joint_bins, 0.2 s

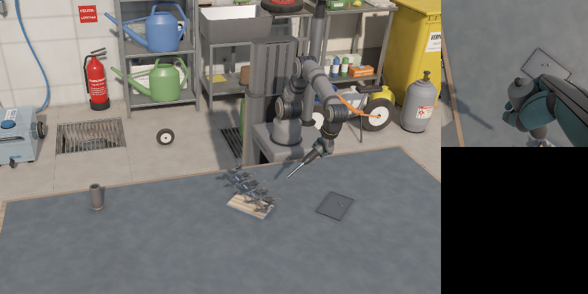R joints 3 21 -1 84 -2 93 -36, 398 -38 942, -73 -34 -59, 46 40 -79, 0, tips 13 31 103, 18 45 104, 4 42 103. Torso joints 429. Base. Camera 1722 -810 1843, -82 25 -52, 28 96 1

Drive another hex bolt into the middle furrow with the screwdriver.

138 129 124 118 144 132 136 0 128 128 128 128 128 128 128 128 128 128 128 128 128
